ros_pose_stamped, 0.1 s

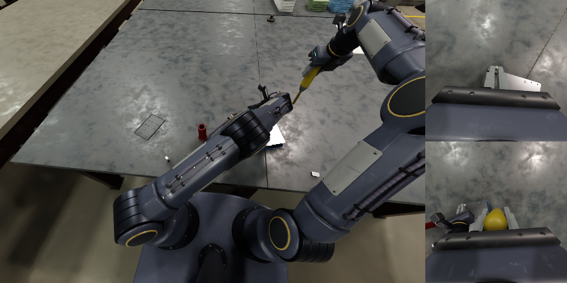R 620 -316 303, 37 7 -93, 17 -99 -1, 34. L 607 -128 85, 54 35 -77, 50 -86 -5, 6. Base. Camera 41 5 692, 51 6 -86, 11 -99 0
right_pose: {position: {x: 0.6202, y: -0.3162, z: 0.3032}, orientation: {x: -0.978, y: -0.083, z: -0.190, w: 0.021}}
right_gripper: {position: 0.0342}
left_pose: {position: {x: 0.6071, y: -0.1280, z: 0.0855}, orientation: {x: -0.910, y: -0.237, z: -0.324, w: 0.109}}
left_gripper: {position: 0.0062}
base: {forward: 0.0000, left: 0.0000, turn_left: 0.000}

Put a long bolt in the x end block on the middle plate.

right_pose: {position: {x: 0.6199, y: -0.3162, z: 0.3043}, orientation: {x: -0.978, y: -0.083, z: -0.190, w: 0.021}}
right_gripper: {position: 0.0004}
left_pose: {position: {x: 0.6070, y: -0.1281, z: 0.0825}, orientation: {x: -0.910, y: -0.237, z: -0.323, w: 0.109}}
left_gripper: {position: 0.0002}
